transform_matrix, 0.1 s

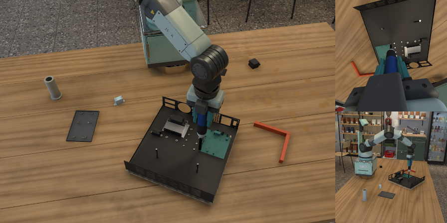R 517 13 196, -1 1 -100, -53 -85 0, 33. Camera 1050 -164 892, -64 8 -76, 15 99 -2
matrix: 0.847 -0.531 -0.011 0.517 -0.531 -0.847 0.009 0.013 -0.014 -0.002 -1.000 0.196; gripper: 0.033

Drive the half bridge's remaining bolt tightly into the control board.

matrix: 0.847 -0.531 -0.010 0.514 -0.531 -0.847 -0.003 0.013 -0.007 0.007 -1.000 0.195; gripper: 0.001
